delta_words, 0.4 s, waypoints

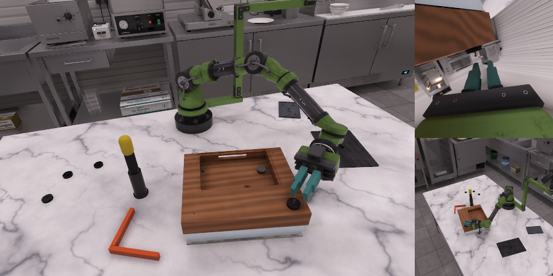R 195 445 393, -61 21 -76, 76 -12 -64, 18. Camera 592, -3 58 81, 100 5 0

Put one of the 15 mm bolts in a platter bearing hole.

R right 10 down 2 near 10 tipnear 1 cw 9 tipright 22
